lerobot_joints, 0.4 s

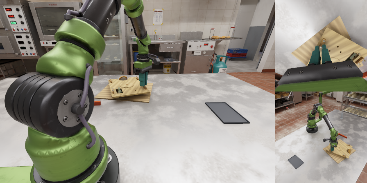R joints 26 42 9 82 -25 66 -85, 471 -171 59, 0 0 -100, -78 62 0, 11. Camera -174 -122 314, 90 -2 -43, -3 -100 -1
{"j1.pos": 25.7, "j2.pos": 42.5, "j3.pos": 8.9, "j4.pos": 81.8, "j5.pos": -25.3, "j6.pos": 65.9, "j7.pos": -84.6, "grip.pos": 12}

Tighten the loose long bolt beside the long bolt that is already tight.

{"j1.pos": 30.9, "j2.pos": 42.6, "j3.pos": 16.5, "j4.pos": 83.0, "j5.pos": -31.3, "j6.pos": 65.8, "j7.pos": -116.2, "grip.pos": 12}
